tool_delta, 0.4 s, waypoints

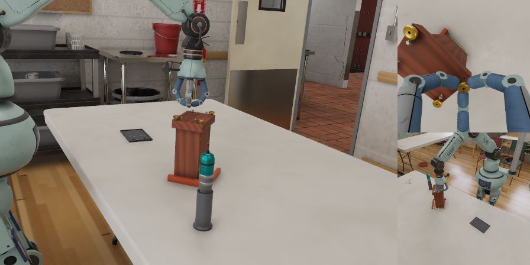R -14 282 1191, -2 100 -9, 8 9 99, 15, tips 0 -16 132, 14 7 132, -13 6 132. Base. Camera 494, 2 29 96, 100 -6 0

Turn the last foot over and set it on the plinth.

R500500506500500500485t500503498i496498497m505498497 B500500500
